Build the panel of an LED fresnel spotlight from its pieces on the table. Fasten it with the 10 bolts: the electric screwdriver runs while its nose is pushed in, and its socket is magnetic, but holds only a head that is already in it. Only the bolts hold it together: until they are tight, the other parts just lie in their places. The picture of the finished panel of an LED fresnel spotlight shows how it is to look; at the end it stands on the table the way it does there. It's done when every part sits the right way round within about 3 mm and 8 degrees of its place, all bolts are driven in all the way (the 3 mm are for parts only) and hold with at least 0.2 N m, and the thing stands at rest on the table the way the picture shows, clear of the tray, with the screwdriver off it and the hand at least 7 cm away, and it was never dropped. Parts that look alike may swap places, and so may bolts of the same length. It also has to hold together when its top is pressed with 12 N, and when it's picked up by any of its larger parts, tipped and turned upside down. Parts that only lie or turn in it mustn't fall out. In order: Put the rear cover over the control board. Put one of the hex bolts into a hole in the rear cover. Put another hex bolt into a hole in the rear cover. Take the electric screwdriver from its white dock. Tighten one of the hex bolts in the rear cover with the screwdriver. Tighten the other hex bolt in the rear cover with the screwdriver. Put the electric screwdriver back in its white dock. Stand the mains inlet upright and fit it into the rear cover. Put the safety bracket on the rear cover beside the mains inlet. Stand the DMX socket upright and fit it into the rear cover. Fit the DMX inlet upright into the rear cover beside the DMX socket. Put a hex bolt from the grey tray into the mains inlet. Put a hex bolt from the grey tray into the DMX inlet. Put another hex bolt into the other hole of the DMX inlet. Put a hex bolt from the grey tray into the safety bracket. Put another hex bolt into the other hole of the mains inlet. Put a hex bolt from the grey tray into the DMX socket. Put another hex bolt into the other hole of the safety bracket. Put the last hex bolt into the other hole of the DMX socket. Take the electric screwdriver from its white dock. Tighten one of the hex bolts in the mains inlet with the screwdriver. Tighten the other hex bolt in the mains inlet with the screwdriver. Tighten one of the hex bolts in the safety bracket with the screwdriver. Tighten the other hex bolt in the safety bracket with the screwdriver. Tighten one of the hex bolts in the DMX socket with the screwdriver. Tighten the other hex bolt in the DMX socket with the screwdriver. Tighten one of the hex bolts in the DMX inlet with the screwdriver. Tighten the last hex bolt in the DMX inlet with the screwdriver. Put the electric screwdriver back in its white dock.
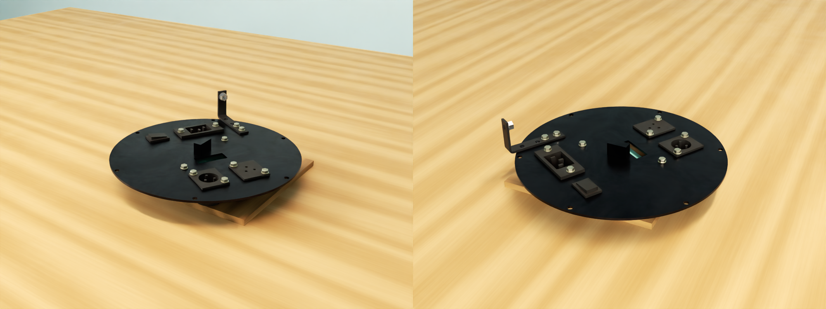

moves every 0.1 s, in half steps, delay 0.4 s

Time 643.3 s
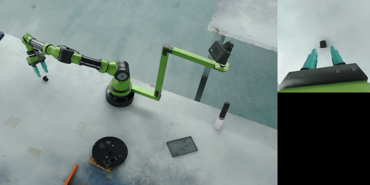C548 R394895623532590471433500425044e436827594

R509524493
R506518496500500500495
R503510497500500500495
R501504496
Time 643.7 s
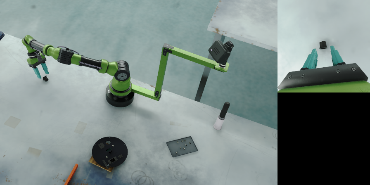C548 R394898623532590471433500426044e436827593

R501500498500500500495
hold
R500500500500500500495
R500500500500500500495
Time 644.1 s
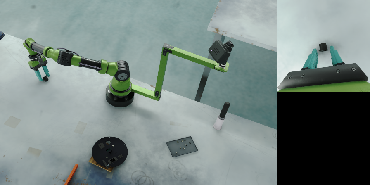C548 R396902621532590471433500426042e436828591

R500500500500500500495
hold
R500500500500500500495
hold
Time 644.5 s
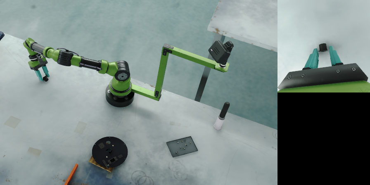C548 R396902621532590471433500426037e436828591

hold
R500500500500500500495
hold
R500500500500498500495
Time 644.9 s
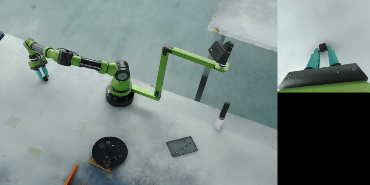C548 R396902621532590471433500426032e436828591

hold
R500500500500500500500
hold
hold
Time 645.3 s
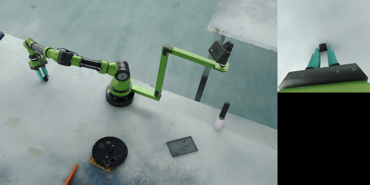C548 R396902621532590471433500426025e436828591

hold
R500500500500500500505
R500500500500500500505
hold
hold
